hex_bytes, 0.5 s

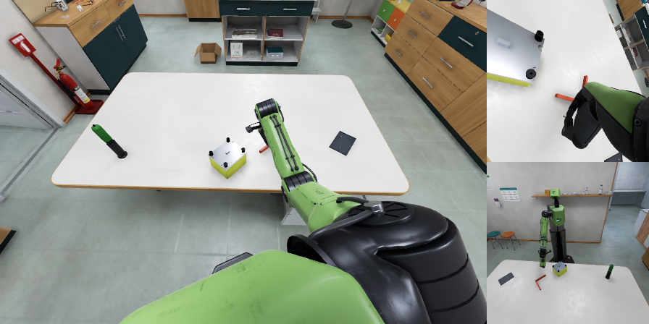R 117 620 507, 37 87 -33, -21 42 88, 0, tips 18 41 106, 19 54 107, 6 44 69, -10 41 62. Base. Head -22 56. Camera 1505, 0 83 56, 100 0 0

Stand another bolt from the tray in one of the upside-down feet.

9708E27D254161F57DFFC800800800800800800800800800800800800800800800800800
